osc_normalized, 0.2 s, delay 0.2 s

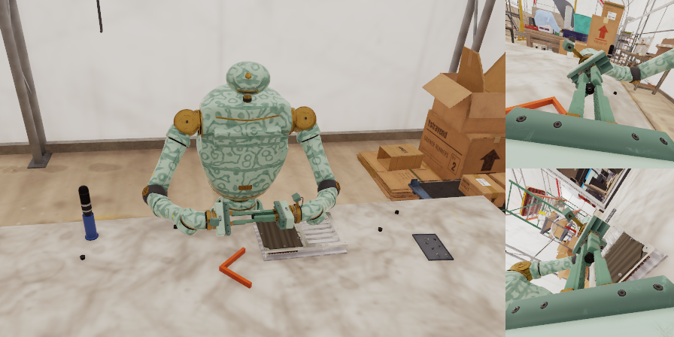R 520 -46 144, -2 100 0, 70 1 -71, 16. L 520 -22 144, 1 -100 0, -100 -1 -1, 15. Base. Camera 1699 -284 1013, -85 17 -49, 18 98 4

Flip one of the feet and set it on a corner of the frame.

[-0.002, 0.002, 0.001, 0.000, 0.000, 0.000, 0.49, 0.000, 0.000, 0.000, 0.000, 0.000, 0.000, 1.00, 0.000, 0.000, 0.000]
